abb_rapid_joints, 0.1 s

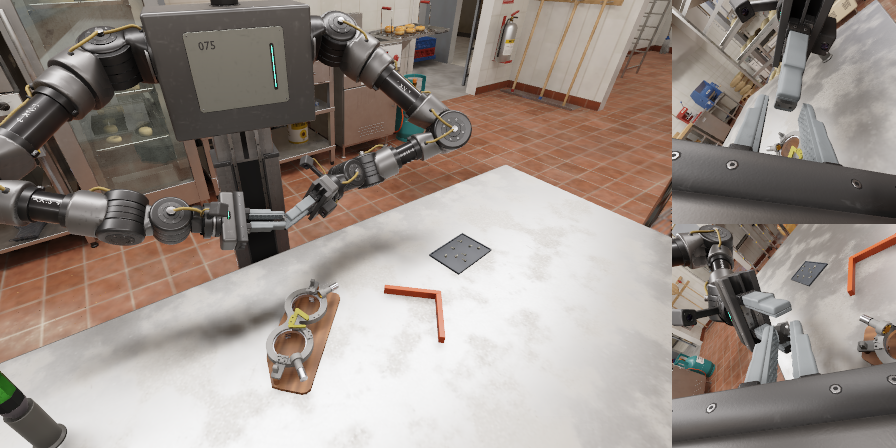R joints 65 44 -101 120 -4 5 -93, 401 -9 204, 2 97 -26, 86 -14 -48, 14. L joints 50 40 -113 128 40 -16 157, 400 14 199, 50 -86 -6, -50 -23 -84, 32. Torso joints 761. Base. Camera 1018 -119 642, -75 29 -59, 38 93 -2
T_ROB_R: MoveAbsJ [64.7,43.5,-101.2,119.9,-4.0,5.3,-93.0], vmax, fine, tool0;
T_ROB_R: g_MoveTo 14.0;
T_ROB_L: MoveAbsJ [49.7,40.5,-112.9,128.3,40.0,-16.3,157.3], vmax, fine, tool0;
T_ROB_L: g_MoveTo 32.2;
Set_torso [760.8];
Set_base [0.0,0.0,0.0];

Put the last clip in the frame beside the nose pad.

T_ROB_R: MoveAbsJ [64.7,43.8,-101.2,119.9,-4.1,5.6,-93.1], vmax, fine, tool0;
T_ROB_R: g_MoveTo 11.1;
T_ROB_L: MoveAbsJ [49.5,40.7,-113.0,128.3,40.0,-16.0,157.1], vmax, fine, tool0;
Set_base [-0.1,0.0,0.0];
